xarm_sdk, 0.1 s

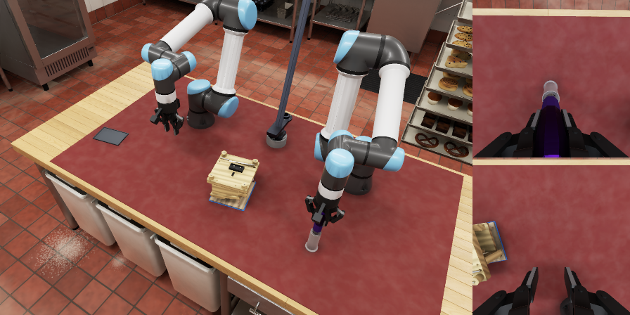R 412 -303 240, -1 0 -100, 0 -100 0, 40. L 467 382 178, 1 -1 -100, 0 -100 1, 30. Camera 1221 484 1143, -62 -36 -70, -52 86 2
right.set_servo_cartesian([411.7, -303.3, 239.6, -179.9, 0.6, 0.0])
right.set_gripper_position(398)
left.set_servo_cartesian([466.5, 382.3, 177.9, 179.2, -0.3, 0.1])
left.set_gripper_position(299)

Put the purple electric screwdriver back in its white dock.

right.set_servo_cartesian([411.6, -303.5, 239.6, -179.9, 0.6, 0.0])
left.set_servo_cartesian([466.5, 382.4, 175.9, 179.1, -0.3, 0.1])
left.set_gripper_position(202)
